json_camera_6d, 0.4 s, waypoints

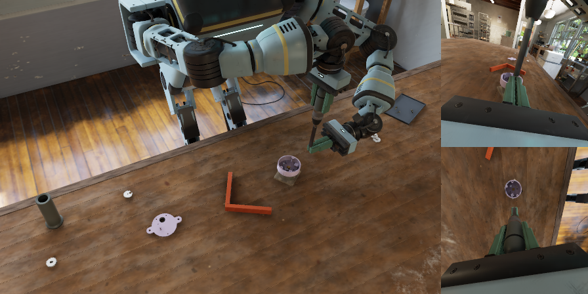R 270 -114 1101, 0 70 72, -59 -58 56, 31. L 277 3 1227, -90 34 -29, -44 -64 62, 2. Base. Camera 1727, 1 -70 -72
{"right": {"position": [0.270, -0.114, 1.101], "rotation": [-0.808, 0.424, -0.409, -0.589, -0.580, 0.562], "gripper": 0.031}, "left": {"position": [0.277, 0.003, 1.227], "rotation": [-0.028, -0.686, -0.727, -0.442, -0.644, 0.625], "gripper": 0.002}, "base": [0.000, 0.000, 0.000]}

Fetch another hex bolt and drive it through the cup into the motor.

{"right": {"position": [0.269, -0.114, 1.101], "rotation": [-0.812, 0.416, -0.409, -0.583, -0.587, 0.562], "gripper": 0.000}, "left": {"position": [0.277, -0.004, 1.220], "rotation": [-0.025, -0.688, -0.725, -0.441, -0.643, 0.626], "gripper": 0.004}, "base": [0.000, 0.000, 0.000]}
